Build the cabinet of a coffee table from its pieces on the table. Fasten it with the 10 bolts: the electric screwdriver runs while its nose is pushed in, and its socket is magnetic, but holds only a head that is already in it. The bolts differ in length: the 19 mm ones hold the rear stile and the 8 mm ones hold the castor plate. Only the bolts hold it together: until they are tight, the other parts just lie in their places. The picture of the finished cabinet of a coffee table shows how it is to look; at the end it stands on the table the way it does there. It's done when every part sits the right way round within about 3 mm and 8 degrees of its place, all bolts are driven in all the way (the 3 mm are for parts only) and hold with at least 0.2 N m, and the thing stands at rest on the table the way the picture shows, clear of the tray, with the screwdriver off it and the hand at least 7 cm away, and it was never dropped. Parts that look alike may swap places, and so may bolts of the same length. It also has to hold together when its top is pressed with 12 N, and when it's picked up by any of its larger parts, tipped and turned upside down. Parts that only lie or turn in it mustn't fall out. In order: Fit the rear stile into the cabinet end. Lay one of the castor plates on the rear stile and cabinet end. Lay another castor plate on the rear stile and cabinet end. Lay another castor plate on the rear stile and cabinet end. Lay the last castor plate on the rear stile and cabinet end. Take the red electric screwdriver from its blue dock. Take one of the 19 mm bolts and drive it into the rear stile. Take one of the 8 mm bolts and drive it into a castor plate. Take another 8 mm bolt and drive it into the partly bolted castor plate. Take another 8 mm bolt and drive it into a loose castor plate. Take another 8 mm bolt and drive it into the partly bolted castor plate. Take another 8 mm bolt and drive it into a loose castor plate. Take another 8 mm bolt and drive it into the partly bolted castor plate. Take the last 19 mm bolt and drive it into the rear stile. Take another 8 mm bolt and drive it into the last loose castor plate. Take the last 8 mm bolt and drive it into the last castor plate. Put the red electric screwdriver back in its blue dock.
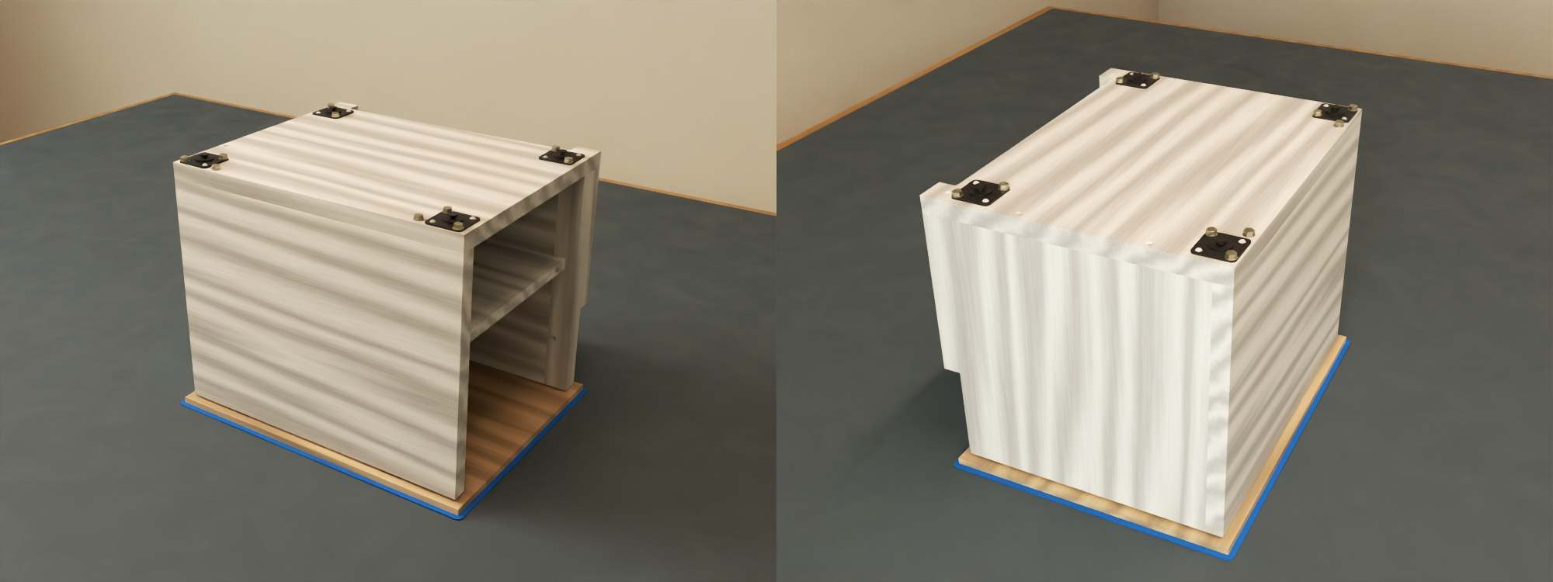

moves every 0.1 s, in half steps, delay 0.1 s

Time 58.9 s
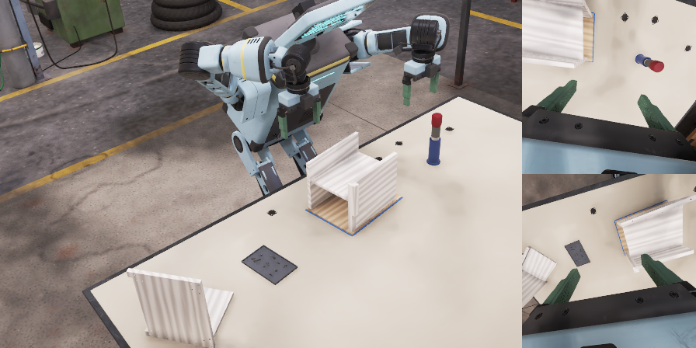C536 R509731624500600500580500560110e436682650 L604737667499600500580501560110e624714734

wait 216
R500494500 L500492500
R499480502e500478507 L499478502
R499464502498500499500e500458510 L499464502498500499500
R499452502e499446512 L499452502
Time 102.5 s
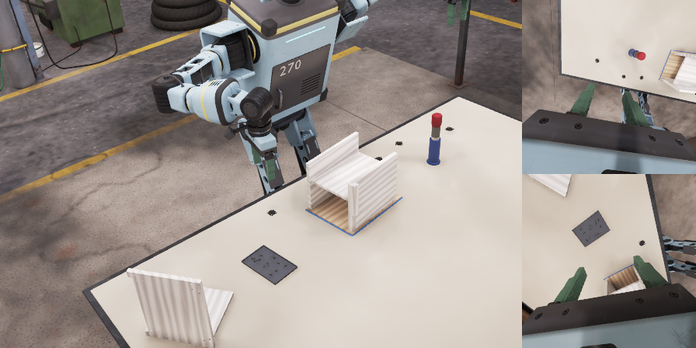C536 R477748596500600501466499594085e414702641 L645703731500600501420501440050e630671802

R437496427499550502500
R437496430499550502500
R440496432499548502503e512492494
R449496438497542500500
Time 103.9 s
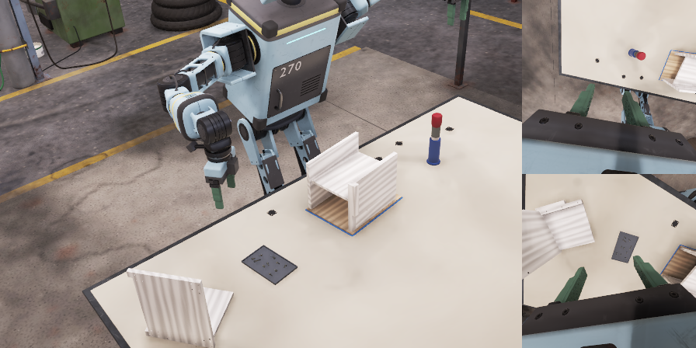C536 R455746569500600501528499596084e420700638 L645703731500600501420501440050e630672802

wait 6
B501498500
B502495500
B503490500
B505486500
B507481500
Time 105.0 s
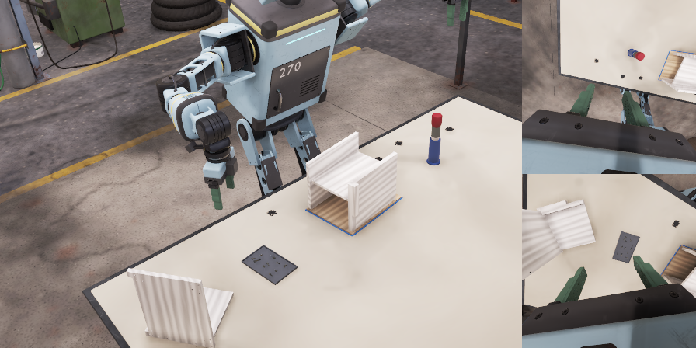C536 R454746568500600500528500596084e418700636 L644703729500600501420500440050e629672800

B509477500
B510474500
B511471500
B512468500
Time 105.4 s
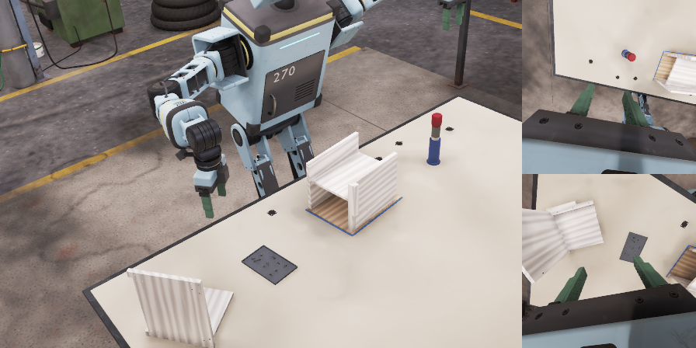C536 R448746559500600500528499596084e413700627 L638703720500600501420501440050e623672792

B513466500
B513465499
B513464499
B514463500
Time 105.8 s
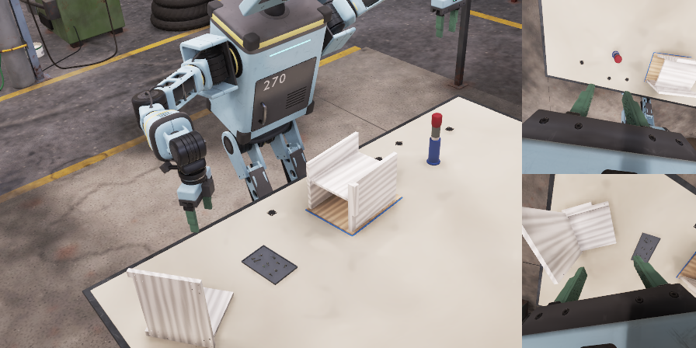C536 R439746545500600501528499596084e404700614 L629703707500600501420501440050e615672778

L500500500 B514463500
B513465500
B512467500
B512468500
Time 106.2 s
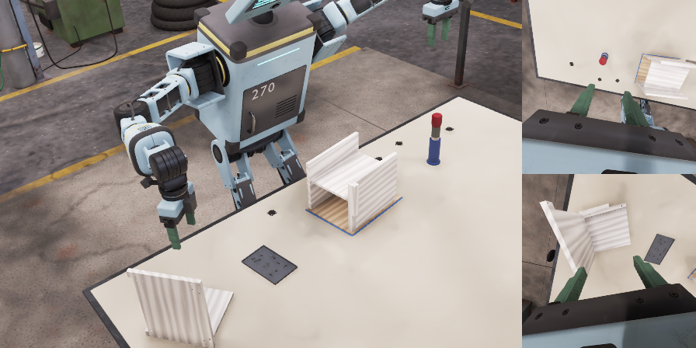C536 R429747530500600501528499596084e395700599 L619703692500600501420501440050e605672763

B511471500
B510474500
B508477500
B507481500
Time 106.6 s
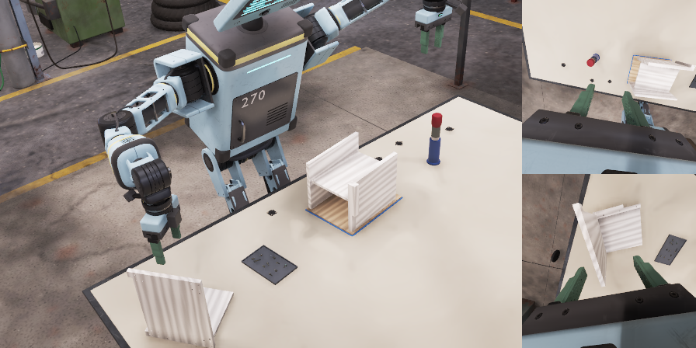C536 R421747518500600501528499596084e386700585 L611703679500600501420501440050e596672749

B506486500
B504490500
B502494500
hold
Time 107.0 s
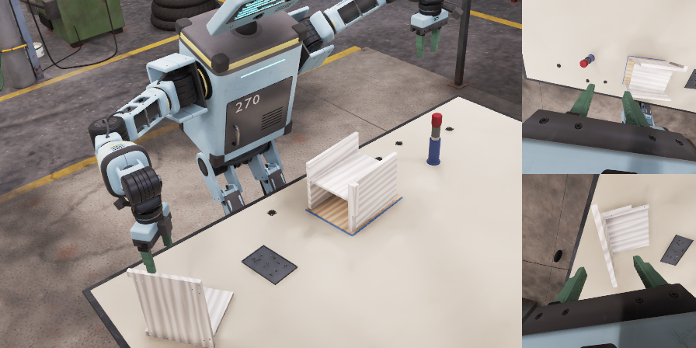C536 R418747513501600501528499596084e383700581 L608703674500600501420501440050e594672745

hold
hold
hold
hold
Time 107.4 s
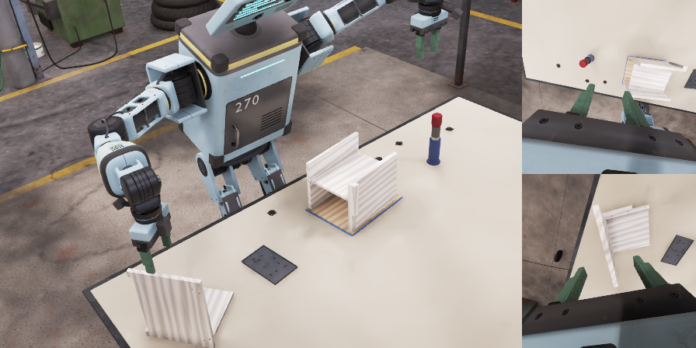C536 R418746513500600500528499596084e383700581 L608703674500600501420501440050e593672745

hold
hold
hold
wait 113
R500506500
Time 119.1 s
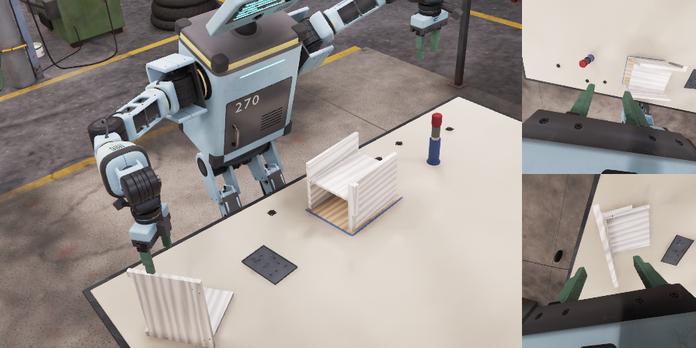C536 R417746512500600501528499596084e383700581 L608703674500600501420501440050e593672745

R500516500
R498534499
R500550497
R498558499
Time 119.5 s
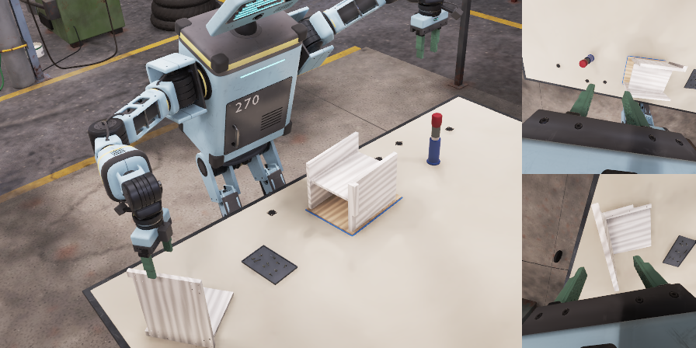C536 R417753512500600501528499596084e382703581 L608703674500600501420501440050e593672745

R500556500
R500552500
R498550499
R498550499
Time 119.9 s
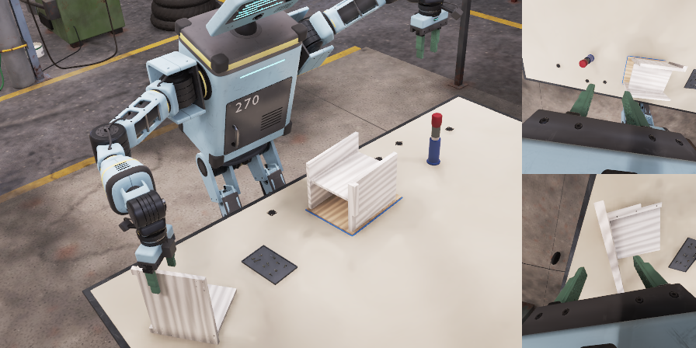C536 R417765512501600501528499596084e382707581 L608703674500600501420501440050e593672745

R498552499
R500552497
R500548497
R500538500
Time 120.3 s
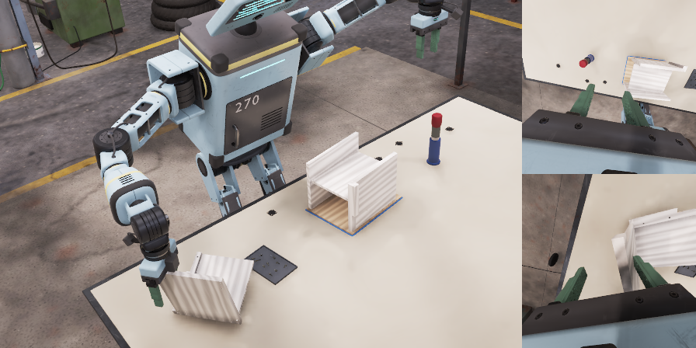C536 R417775512500600501528499596084e383710581 L608703674500600501420501440050e593672745

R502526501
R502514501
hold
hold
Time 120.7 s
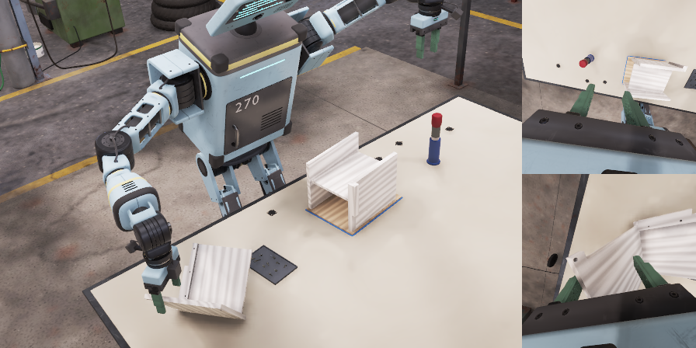C536 R417780512500600501528499596084e384712580 L608703674500600501420501440050e593672745

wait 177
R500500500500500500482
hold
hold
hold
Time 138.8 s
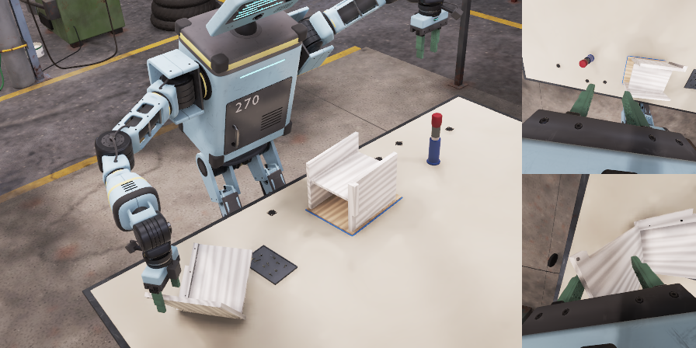C536 R417780512501600501528499596066e384712580 L608703674500600501420501440050e593672745

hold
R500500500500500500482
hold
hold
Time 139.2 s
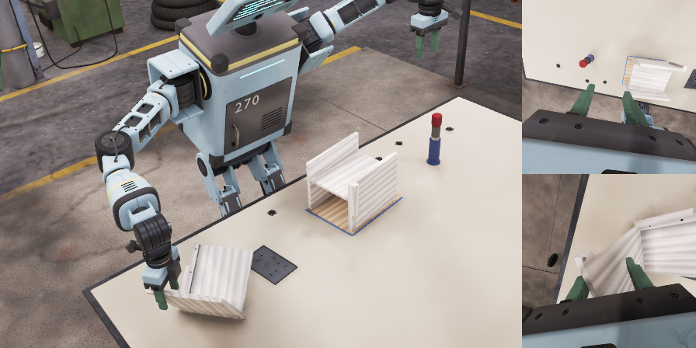C536 R417780512500600501528499596048e384712580 L608703674500600501420501440050e593672745

hold
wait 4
R502498501500500500497
R508498506503498500500
R515496511503496500496
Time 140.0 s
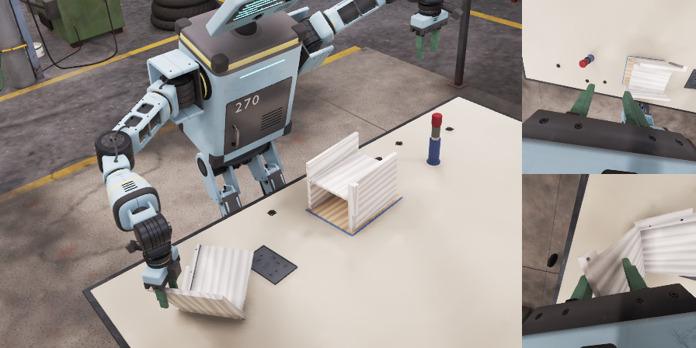C536 R417780512500600501528499596045e384712580 L608703674500600501420501440050e593672745

R522494514504496498500
R524494518507496497497
R526496519508498499500
R526498519507500497497
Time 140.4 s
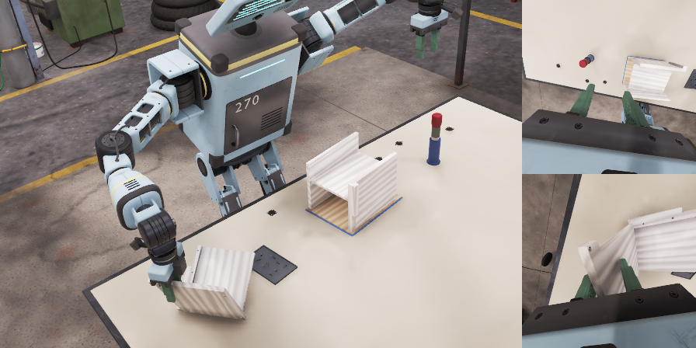C536 R422779516502600505525495597038e385712580 L608703674500600501420501440050e593672745

R526500519507500497500
R526502519508500499496
R526502519508500499500
R523504519507500497497
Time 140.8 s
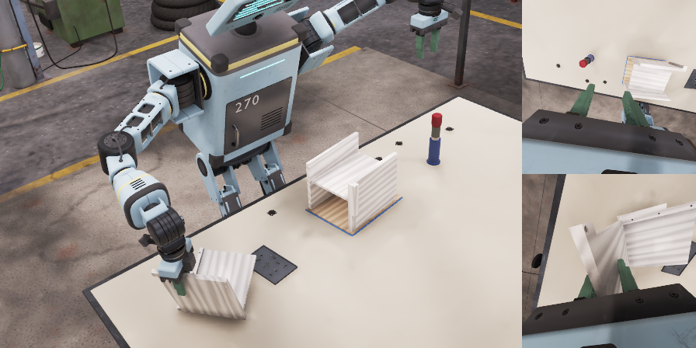C536 R428779520503599511525489596031e387712579 L608703674500600501420501440050e593672745

R521504518506500499500e504494498
R520502517504500498496
R520502517504500498500
R515502516504500498500
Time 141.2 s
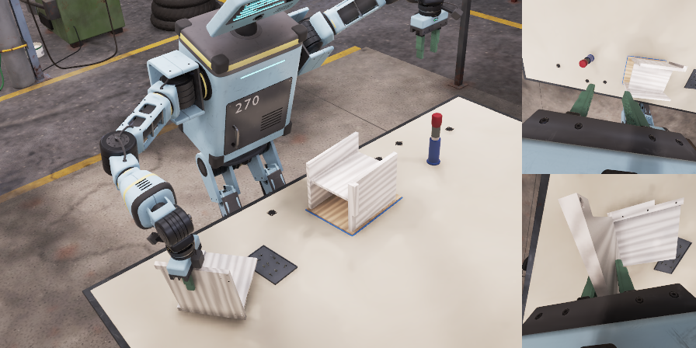C536 R433779524504599515525485596024e387712579 L608703674500600501420501440050e593673745

R514504515
R512504511503500500500
hold
R502502501502500501503
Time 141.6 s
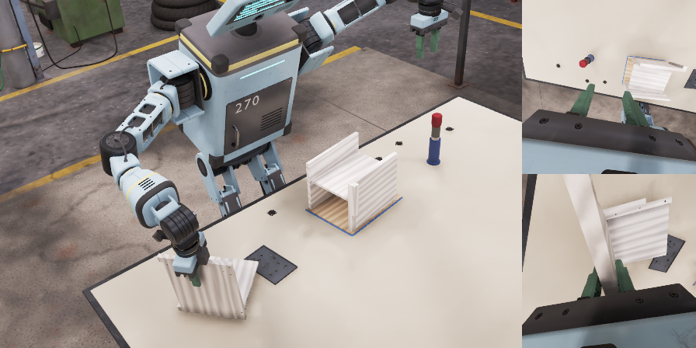C536 R435780527505598517525483595024e387712579 L608703674500600501420501440050e593673745

R500500500500500500500
R500500500500500500495
hold
hold
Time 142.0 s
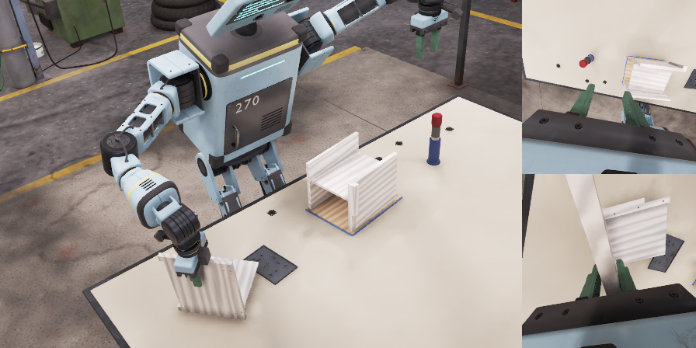C536 R436780527504598517525482595022e388712579 L608703674500600501420501440050e593673745

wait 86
R500500500500500500478
hold
hold
hold
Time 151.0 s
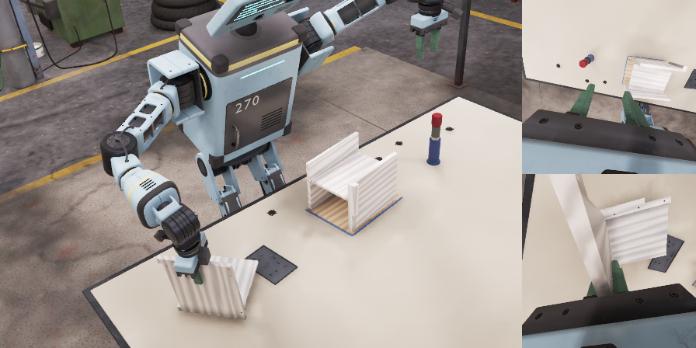C536 R436780527504598517524482595012e388712579 L608703674500600501420501440050e593673745

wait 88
R500492500
R500478500
R502456501
R503436502501498498500
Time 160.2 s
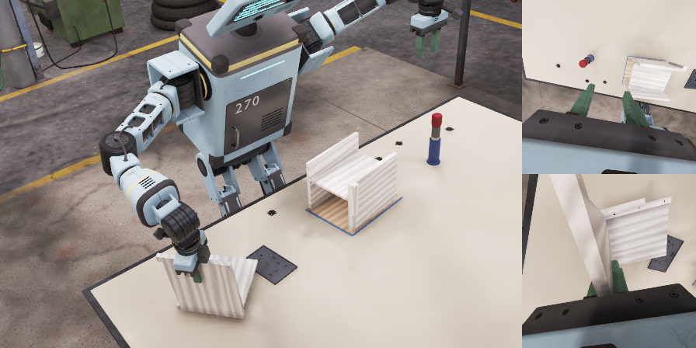C536 R435777527504599517525483595012e387711579 L608703673500600501420501440050e593673745

R517438507496490499500
R535450516489482502500
R545460523486476502500
R547462527484474501500
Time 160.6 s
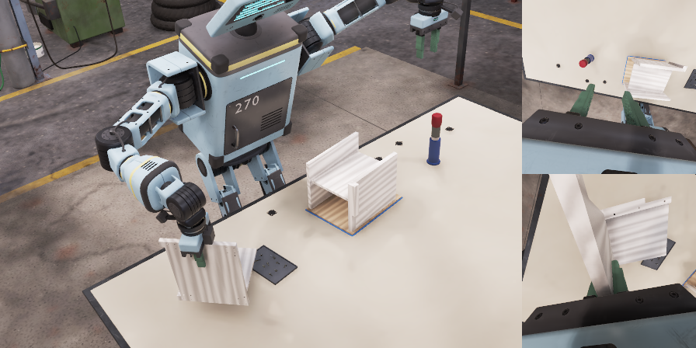C536 R442765530501600509512491599012e386707579 L608703674500600501420501440050e593673745

R548466530483474500500
R547466531484474498500
R544468532484474498500
R545466530484474498500
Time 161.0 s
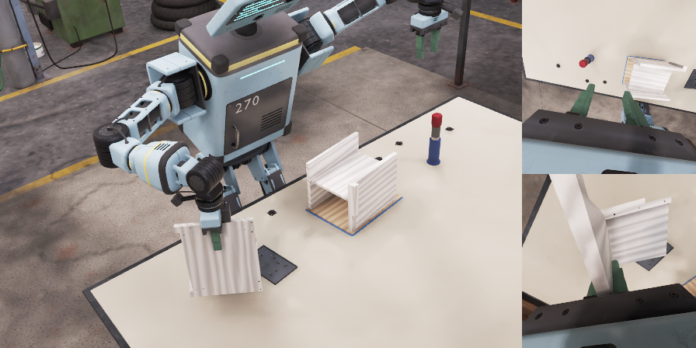C536 R452758537501600494492506600012e385704580 L608703674500600501420501440050e593673745

R548466532484472498500e503484500
R549468535484472495500
R545468537484474495500
R539468538484474495500
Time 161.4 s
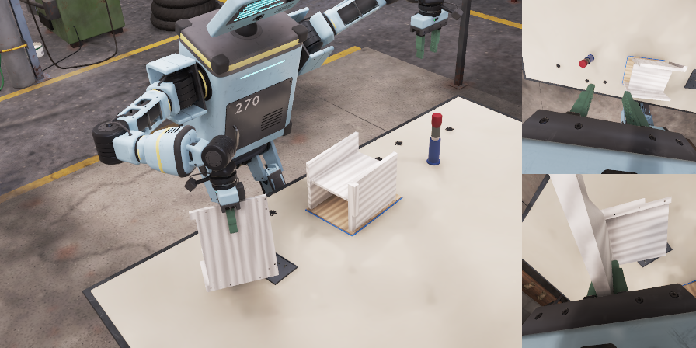C536 R461752543505598482474518595012e385702580 L608703674500600501420501440050e593673745

R539468538483474493500
R539468538484474491500
R536468539484472491500
R535470540484472491500
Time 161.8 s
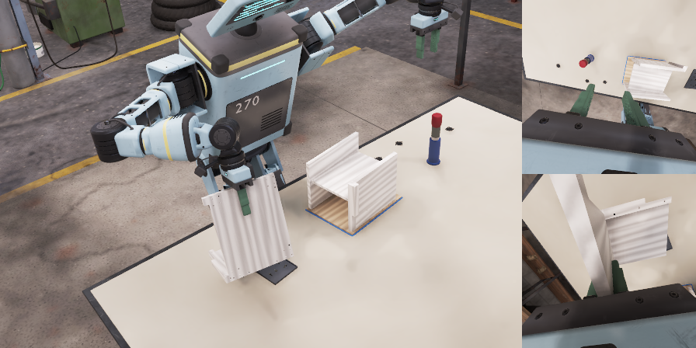C536 R471745553517594470455534582012e385701580 L608703674500600501420501440050e593673745

R533470539484474491500e495490504
R533470539485474489500
R532472538484472488500
R529478536487474488500
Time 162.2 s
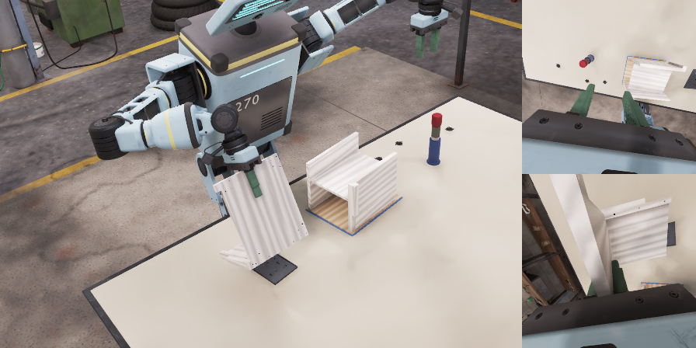C536 R477740561530589465444546569012e384699581 L608703674500600501420501440050e593672745

R534472527488474486500
R540472517486474485500
R542474511486474485500
R539474508486472485500
